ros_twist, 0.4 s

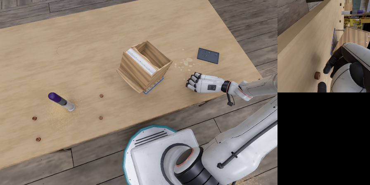R 456 -330 21, 75 -8 -65, 11 99 0, 14, tips 24 42 155, 25 91 157, 9 62 105, -14 57 94, -30 56 85. Base. Camera 195 156 838, 32 -13 -94, -31 -95 3

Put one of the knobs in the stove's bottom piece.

twist: {linear: {x: 0.000, y: 0.000, z: -0.036}, angular: {x: 0.01, y: -0.02, z: 0.00}}
gripper: {position: 0.007}
thumb: {thumb_x: 0.001, thumb_y: 0.014, thumb_z: 0.000}
index: {index_x: 0.002, index_y: -0.012, index_z: 0.000}
middle: {middle_x: 0.000, middle_y: 0.000, middle_z: 0.000}
ring: {ring_x: 0.000, ring_y: 0.000, ring_z: 0.000}
little: {little_x: 0.000, little_y: 0.000, little_z: 0.000}
cmd_vel: {linear: {x: 0.000, y: 0.000}, angular: {z: 0.000}}
